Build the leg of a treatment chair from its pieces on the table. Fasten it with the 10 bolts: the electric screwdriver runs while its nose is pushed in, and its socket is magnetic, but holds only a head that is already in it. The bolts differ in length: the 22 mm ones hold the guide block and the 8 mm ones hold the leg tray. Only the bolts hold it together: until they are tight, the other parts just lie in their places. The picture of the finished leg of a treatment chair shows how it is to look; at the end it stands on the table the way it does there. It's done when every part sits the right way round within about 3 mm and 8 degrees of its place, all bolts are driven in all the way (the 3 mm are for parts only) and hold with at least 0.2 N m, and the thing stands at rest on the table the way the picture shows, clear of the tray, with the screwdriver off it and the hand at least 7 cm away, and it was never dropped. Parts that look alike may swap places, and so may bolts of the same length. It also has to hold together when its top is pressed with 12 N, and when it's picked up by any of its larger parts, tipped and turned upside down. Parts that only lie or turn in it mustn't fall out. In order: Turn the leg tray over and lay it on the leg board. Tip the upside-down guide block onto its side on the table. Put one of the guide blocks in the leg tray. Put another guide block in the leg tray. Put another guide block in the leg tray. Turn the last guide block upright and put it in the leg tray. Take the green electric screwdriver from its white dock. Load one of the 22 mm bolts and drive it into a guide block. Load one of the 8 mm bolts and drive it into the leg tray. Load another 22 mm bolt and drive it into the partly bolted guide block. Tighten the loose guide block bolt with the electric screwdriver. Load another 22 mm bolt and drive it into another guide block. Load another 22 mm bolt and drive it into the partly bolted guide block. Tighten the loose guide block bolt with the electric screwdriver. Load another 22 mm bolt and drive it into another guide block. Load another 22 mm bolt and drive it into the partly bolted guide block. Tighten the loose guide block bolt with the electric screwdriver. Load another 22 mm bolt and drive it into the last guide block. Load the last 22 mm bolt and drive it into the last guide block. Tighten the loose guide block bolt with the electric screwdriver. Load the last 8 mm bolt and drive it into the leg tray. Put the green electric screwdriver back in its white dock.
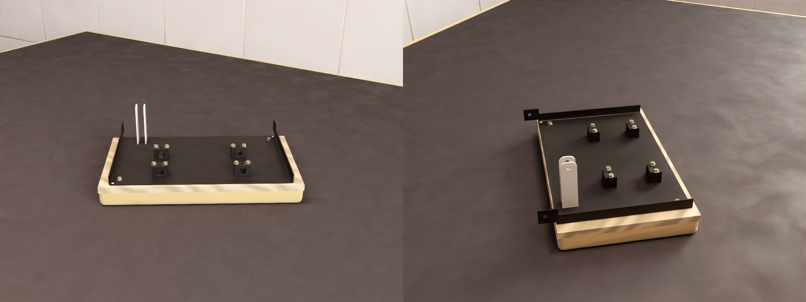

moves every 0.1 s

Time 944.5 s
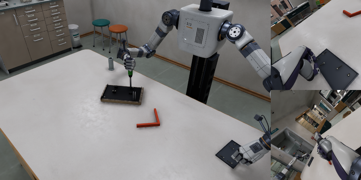C536 R502653528584494446446496416000t554600578i522534562m505529565r489532570l472542575e523684636 L617707397490597522592500539001t517465606i519441608m507457574r490460566l479461560e676649467

Ri499502501m500502501r500502500
R500501500
R500503500i500501499m500503494r500501496
R500505500500500500500
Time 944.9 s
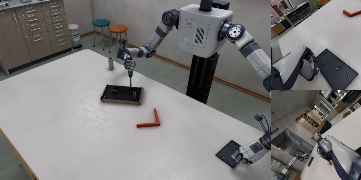C536 R502653528584495446446496416000t554600578i523534563m505530566r489532571l472542575e523684635 L617706397490597522592500539001t517465606i519441608m507457574r490460566l479461560e676648467

R500506500
R500507500
R500508500m500503495
R499509499500501498500l500500499
